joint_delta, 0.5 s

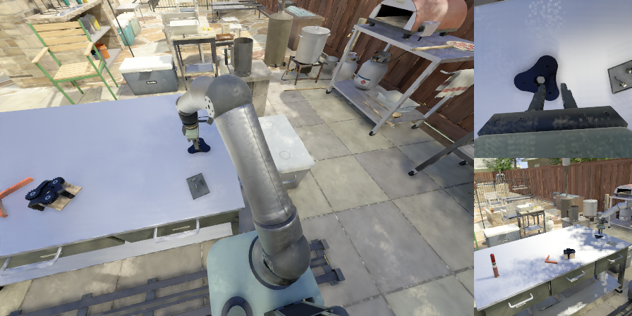R joints -16 40 6 85 -5 55 -61, 593 203 63, 0 0 -100, -100 10 0, 31. Torso joints 406. Base. Head -13 52. Camera 6 133 651, 60 -14 -78, -23 -97 0

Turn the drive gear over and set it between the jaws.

R500521498505498475505500 B500500500
